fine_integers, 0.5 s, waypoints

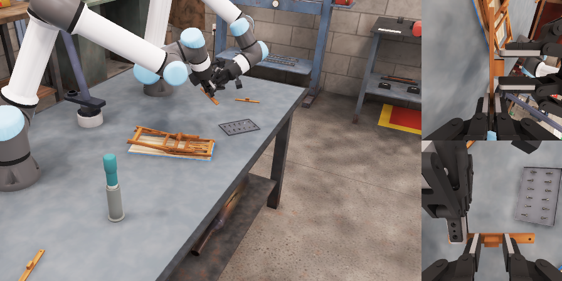R 441 210 165, -1 50 -87, 86 -43 -25, 28. L 413 259 156, -50 -75 -44, 0 -50 86, 4. Camera 1077 -1068 772, -38 78 -51, 89 45 3
44107,20980,16537,-23089,-13301,-3490,2781,41323,25949,15639,20420,-3136,-5534,426

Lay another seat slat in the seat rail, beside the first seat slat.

44083,21179,16221,-23079,-13298,-3513,2780,41317,25960,15658,20416,-3137,-5533,0
